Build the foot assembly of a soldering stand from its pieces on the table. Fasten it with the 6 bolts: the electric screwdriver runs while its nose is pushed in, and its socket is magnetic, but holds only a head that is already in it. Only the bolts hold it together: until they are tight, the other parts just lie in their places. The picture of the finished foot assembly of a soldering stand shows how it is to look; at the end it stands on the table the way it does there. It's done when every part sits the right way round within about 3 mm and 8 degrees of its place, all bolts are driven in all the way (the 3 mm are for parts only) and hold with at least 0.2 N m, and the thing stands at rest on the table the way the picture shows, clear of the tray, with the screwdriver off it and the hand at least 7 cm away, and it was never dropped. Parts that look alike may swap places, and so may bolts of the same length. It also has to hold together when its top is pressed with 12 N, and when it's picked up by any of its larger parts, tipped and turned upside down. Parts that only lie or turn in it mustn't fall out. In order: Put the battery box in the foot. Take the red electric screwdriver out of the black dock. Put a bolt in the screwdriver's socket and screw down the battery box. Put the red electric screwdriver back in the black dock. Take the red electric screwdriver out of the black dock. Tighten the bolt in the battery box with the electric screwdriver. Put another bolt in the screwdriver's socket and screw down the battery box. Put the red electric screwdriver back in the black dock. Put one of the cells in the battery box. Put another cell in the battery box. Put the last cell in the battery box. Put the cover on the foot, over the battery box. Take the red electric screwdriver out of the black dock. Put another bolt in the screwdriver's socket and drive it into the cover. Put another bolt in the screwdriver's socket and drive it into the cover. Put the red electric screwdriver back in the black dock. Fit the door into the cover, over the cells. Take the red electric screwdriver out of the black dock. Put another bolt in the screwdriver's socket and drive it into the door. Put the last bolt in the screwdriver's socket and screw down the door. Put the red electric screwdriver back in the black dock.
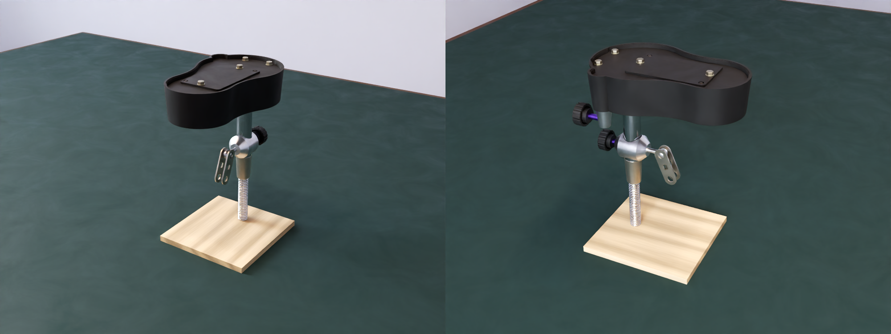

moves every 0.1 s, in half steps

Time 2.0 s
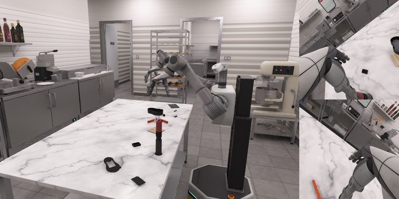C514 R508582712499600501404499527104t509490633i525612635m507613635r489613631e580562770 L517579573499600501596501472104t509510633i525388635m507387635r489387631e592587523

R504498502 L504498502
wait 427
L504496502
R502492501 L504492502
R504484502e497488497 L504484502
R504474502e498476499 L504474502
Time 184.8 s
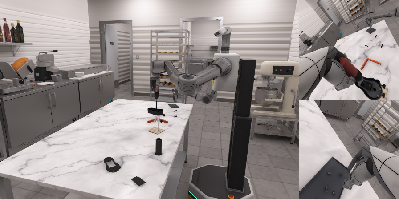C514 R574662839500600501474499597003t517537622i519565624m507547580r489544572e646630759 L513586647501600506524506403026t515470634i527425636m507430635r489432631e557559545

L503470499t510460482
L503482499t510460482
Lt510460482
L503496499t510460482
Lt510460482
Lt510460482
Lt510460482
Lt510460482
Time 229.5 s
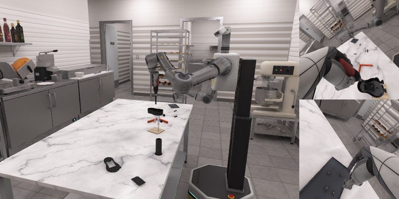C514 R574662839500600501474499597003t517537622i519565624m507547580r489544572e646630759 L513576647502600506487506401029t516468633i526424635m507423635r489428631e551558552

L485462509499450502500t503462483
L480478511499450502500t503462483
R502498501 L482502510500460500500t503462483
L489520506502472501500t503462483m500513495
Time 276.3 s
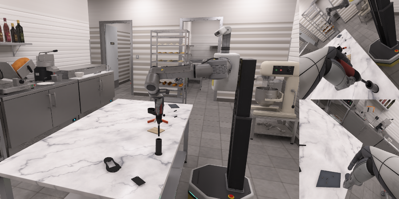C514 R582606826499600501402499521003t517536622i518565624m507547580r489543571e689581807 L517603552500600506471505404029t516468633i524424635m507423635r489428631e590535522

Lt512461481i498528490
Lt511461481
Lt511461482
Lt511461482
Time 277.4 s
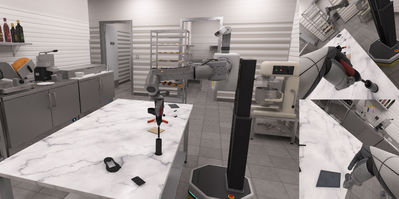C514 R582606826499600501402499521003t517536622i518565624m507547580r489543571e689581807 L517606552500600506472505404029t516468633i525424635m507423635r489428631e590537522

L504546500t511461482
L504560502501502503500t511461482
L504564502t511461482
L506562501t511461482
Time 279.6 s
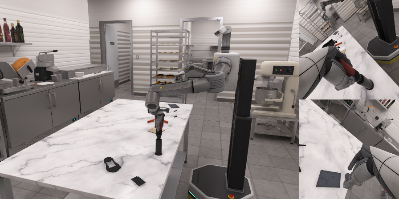C514 R582606826499600501402499521003t517536622i518565624m507547580r489543571e689580807 L517629552499600506471505405029t516468633i525424635m507422635r489428631e589552523

L502512501t510461482
L502508501t510461482
L502504501t510461482
Lt510461482
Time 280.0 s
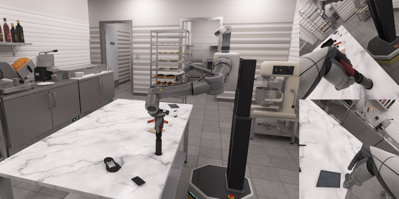C514 R582606826499600501402499521003t517536622i518565624m507547580r489543571e689580807 L517632552499600506471505405029t516468633i525424635m507423635r489428631e588554523

Lt510461482
Lt510461482
Lt510461482
Lt510461482
L502498501t508468487i497522493m500511496
Lt503487497i499509498m500504499
Lt500501500i501500500m500499500
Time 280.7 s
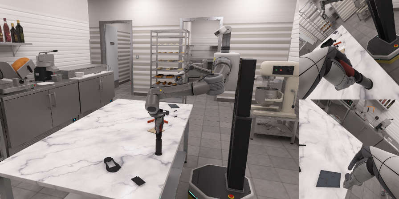C514 R582606826499600501402499521003t517536622i518565624m507547580r489543571e689580807 L517632552499600506471505405030t515469633i524424635m506422635r489428631e588554524

Li501499500r500499500
Li500499500m500499500r500498500
Lt500500499i499499500m500499500r500498500
Lt500501500i499498500m500498500r500497500
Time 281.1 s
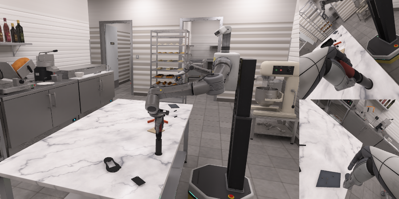C514 R582606826499600501402499521003t517536622i518565624m507547580r489543571e689580807 L517632552499600506471505405034t515471633i525422635m506420635r489426631e588554523

Lt499507500i500493500m500493500r500492500
Lt498513500i500490500m500491500r500489500
Lt498512500r500491500
Lt499507500i500497500m500498500
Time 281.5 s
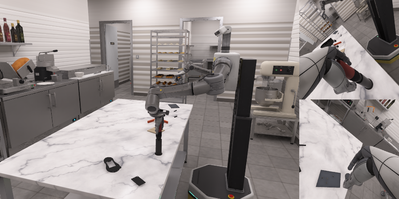C514 R582606827499600501402499521003t517536622i518565624m507547580r489543571e689580807 L517632552499600506471505405056t513483633i524412635m506411635r489414631e588554523

Lm500501500
Lt500502500m500499500r500498500
Lt499504500i500498500m500498500r500496500
hold
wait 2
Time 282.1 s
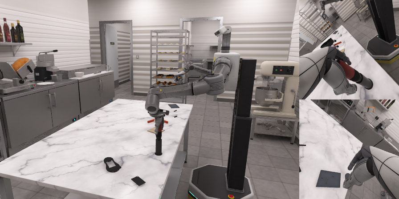C514 R582606826499600501402499521003t517536622i518565624m507547580r489543571e689580807 L517632552499600506471505405062t512488633i525410635m506410635r489410631e588554523

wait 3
L502496501
L503486499
L504474500
L503450499
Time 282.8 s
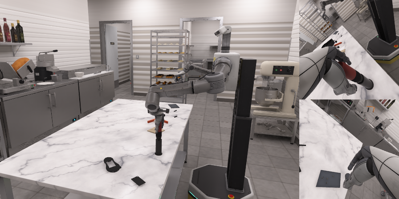C514 R582606826499600501402499521003t517536622i518565624m507547580r489543571e689580807 L517628552499600506471505405062t512488633i525410635m506410635r489410631e589553523

L503428499
L503408499
L503402499e504432495
Re495506502 L502412501
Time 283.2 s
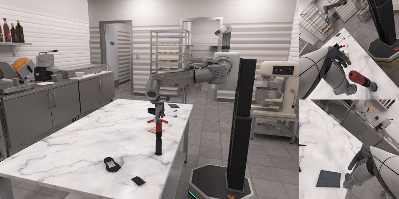C514 R582605827499600501402499521003t517536622i518565624m507547580r489543571e689580807 L517609551499600505471505405062t512488633i525410635m506410635r489410631e590541521

L502434501500500500500
L501466503
L500482500
R503500499
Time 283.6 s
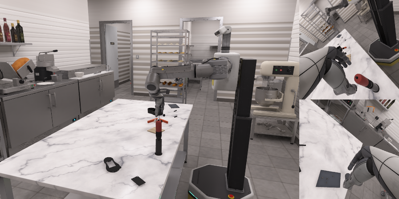C514 R582606827499600501402499521003t517536622i518565624m507547580r489543571e689581807 L517603552499600505471505404062t512488633i525410635m506410635r489410631e591535521

hold
hold
hold
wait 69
B500498500
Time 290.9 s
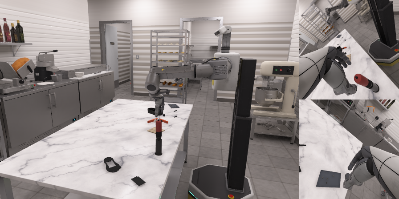C514 R582606826499600501402499521003t517536622i518565624m507547580r489543571e689581807 L517603552499600506471505405062t512488633i525410635m506410635r489410631e591535521

B500489500
B500475500
B501460500
B501449500
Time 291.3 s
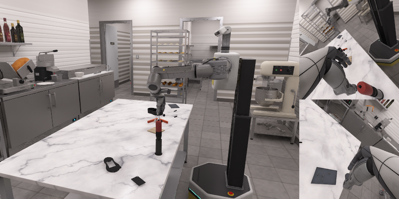C514 R585606837499600501402499521003t517536622i518565624m507547580r489543571e691581816 L520603563499600506471506405062t512488633i525410635m506410635r489410631e593535530

B501442500
B501442500
B501446500
B500456500
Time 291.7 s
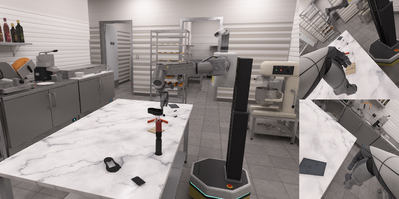C514 R591607862499600500402499521003t517536622i518565624m507547580r489543571e698581839 L526602587499600505471505404062t512488633i525410635m506410635r489410631e599535553

B500470500
B500486500
hold
hold
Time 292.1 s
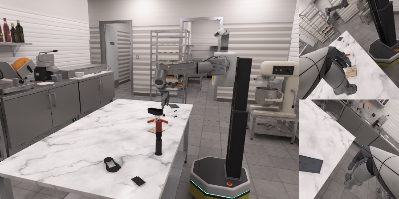C514 R593606866499600501402499521003t517536622i518565624m507547580r489543571e700581847 L528603591499600506471505404062t512488633i525410635m506410635r489410631e602536561

hold
hold
hold
hold
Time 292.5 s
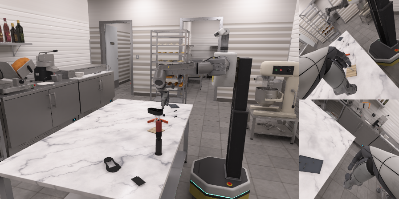C514 R593606866499600501402499521003t517536622i518565624m507547580r489543571e700581847 L528603592499600506471505405062t512488633i525410635m506410635r489410631e602535561

hold
hold
hold
hold
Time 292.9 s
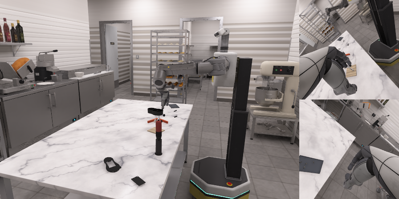C514 R593606866499600501402499521003t517536622i518565624m507547580r489543571e700581847 L528603591499600506471505405062t512488633i525410635m506410635r489410631e602535561

hold
hold
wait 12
Lt500501501i500499501m500502500
Lt499506502i498493502m499514495r499508498
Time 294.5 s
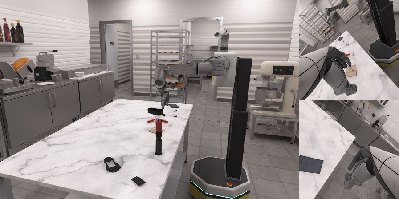C514 R593606866499600501402499521003t517536622i518565624m507547580r489543571e700581847 L528603591499600506471505405062t512489634i525410635m506410635r489410631e602535561

Lt498513501i495485501m499531478r499527487
Lt497518499i493482498m500536459r500543463
Lt498515498i494487497m501526458r501535449
Lm501510471r502516461
